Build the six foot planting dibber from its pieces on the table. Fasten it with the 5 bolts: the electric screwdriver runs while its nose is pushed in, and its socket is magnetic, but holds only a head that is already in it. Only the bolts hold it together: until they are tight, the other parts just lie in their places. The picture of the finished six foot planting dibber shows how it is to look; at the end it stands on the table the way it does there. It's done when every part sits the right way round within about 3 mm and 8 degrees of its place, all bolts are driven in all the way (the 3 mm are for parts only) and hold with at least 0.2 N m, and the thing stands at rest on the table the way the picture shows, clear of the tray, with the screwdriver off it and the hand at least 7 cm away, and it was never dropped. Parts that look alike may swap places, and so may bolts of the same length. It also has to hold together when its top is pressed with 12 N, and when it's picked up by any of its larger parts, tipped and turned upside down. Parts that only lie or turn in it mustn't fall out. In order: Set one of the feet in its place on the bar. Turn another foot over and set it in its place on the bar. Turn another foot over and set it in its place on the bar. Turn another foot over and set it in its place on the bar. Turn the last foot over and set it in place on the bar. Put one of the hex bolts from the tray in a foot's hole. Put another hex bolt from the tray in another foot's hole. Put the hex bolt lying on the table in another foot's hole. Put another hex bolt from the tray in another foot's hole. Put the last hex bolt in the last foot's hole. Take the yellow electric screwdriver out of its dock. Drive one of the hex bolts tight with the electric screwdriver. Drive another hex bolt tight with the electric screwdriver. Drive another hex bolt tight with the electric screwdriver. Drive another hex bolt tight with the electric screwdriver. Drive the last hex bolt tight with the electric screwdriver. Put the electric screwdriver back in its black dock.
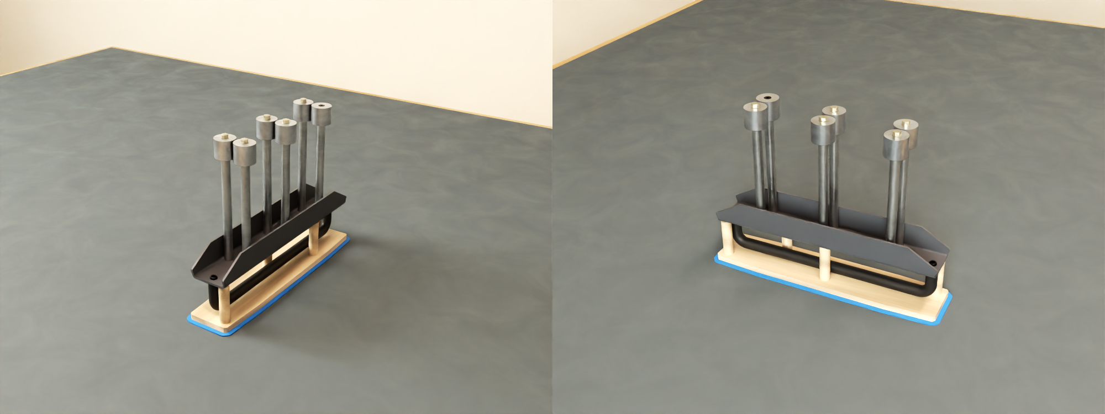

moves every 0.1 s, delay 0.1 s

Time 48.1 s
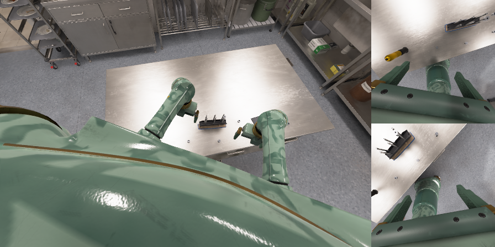C564 R573668305500600500593500464110e562612233 L499665335500600500593500464110e460611274 E521565

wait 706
E491496
E468485
E440472
E422463
E425465
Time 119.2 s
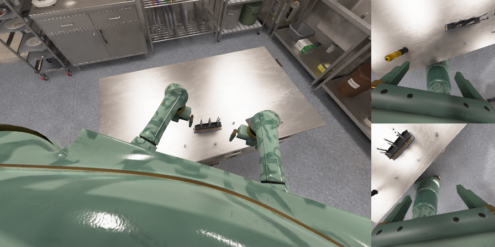C559 R559669316500600500598500482110e561613243 L480666332500600500598500482110e454612264 E510560

E449476
hold
hold
hold
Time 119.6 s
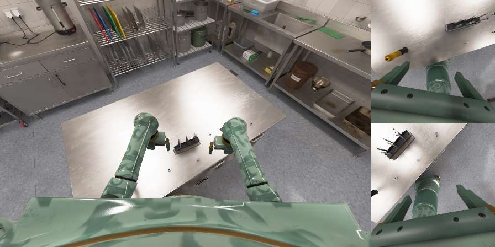C555 R544671323500600500600500499110e559614252 L464668326500600500600500500110e449613255 E500555

hold
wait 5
B500499501
B502494507
B506485517
